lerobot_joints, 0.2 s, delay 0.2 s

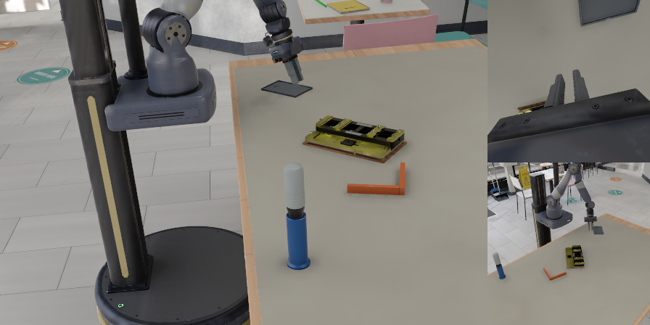R joints -28 41 110 -41 27 -76, 434 127 87, 27 -19 -94, 63 77 3, 17. Torso joints 513. Base. Camera 230 -1797 763, 1 90 -44, 100 -5 -8
{"j1.pos": -28.2, "j2.pos": 40.6, "j3.pos": 109.5, "j4.pos": -40.6, "j5.pos": 26.8, "j6.pos": -75.9, "grip.pos": 16, "t1.pos": 513.1, "forward.pos": 0.0, "left.pos": 0.0, "turn_left.pos": 0.0}

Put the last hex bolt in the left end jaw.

{"j1.pos": -46.9, "j2.pos": 44.9, "j3.pos": 113.7, "j4.pos": -79.9, "j5.pos": 30.7, "j6.pos": -39.3, "grip.pos": 16, "t1.pos": 513.1, "forward.pos": 0.0, "left.pos": 0.0, "turn_left.pos": 0.0}
